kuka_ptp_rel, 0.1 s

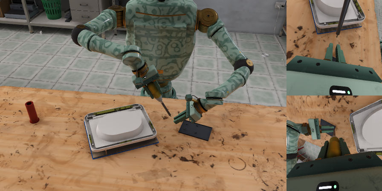R joints 103 24 -94 91 126 -71 67, 515 15 229, 0 50 -87, 26 -84 -48, 33. L joints 57 42 -60 89 120 -72 137, 513 118 81, 0 -73 -69, -100 1 0, 11. Torso joints 286. Base. Camera 1470 75 937, -79 -10 -60, -12 99 0

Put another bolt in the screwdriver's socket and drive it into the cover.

R: PTP_REL {A1 1.60, A2 0.39, A3 -0.08, A4 -0.73, A5 1.91, A6 -2.64, A7 0.12}
R: GRIP(0.0)
L: PTP_REL {A1 0.49, A2 0.33, A3 0.12, A4 0.31, A5 0.08, A6 -1.18, A7 -1.63}
